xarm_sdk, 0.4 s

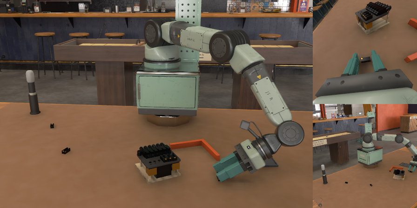R 476 184 24, 11 -84 -53, -99 -12 0, 39. Camera 1282 79 502, -94 -10 -32, -10 99 0
arm.set_servo_cartesian([476.3, 184.0, 23.8, -179.5, -57.9, -83.4])
arm.set_gripper_position(354)

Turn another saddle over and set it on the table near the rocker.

arm.set_servo_cartesian([477.0, 176.7, 23.7, -180.1, -29.1, -83.1])
